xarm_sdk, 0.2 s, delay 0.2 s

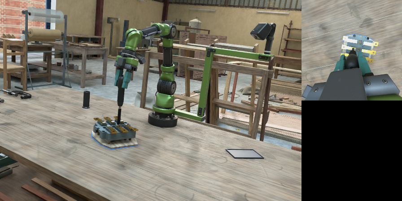R 426 6 271, 25 -2 -97, -6 -100 0, 35. Camera 1481 820 532, -83 -51 -23, -54 83 10
arm.set_servo_cartesian([426.3, 5.9, 271.4, 180.0, -14.4, -3.6])
arm.set_gripper_position(319)

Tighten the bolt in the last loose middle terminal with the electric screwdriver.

arm.set_servo_cartesian([432.2, 10.6, 282.2, 180.2, -14.4, -3.7])
arm.set_gripper_position(2)
